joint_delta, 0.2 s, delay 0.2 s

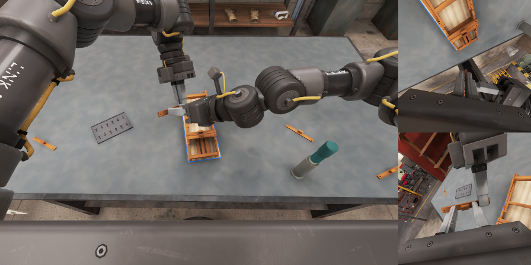R joints 79 26 -97 125 -23 -36 -56, 464 62 223, 37 78 -50, 68 -59 -43, 36. L joints 102 -7 -136 56 -68 76 -66, 505 53 198, -64 -18 -75, -37 -78 50, 4. Torso joints 726. Base. Head 0 58. Camera 119 0 648, 53 0 -85, 0 -100 0

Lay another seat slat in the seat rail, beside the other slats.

R494500502497507501492476 L500500500500500500500496 B500500500
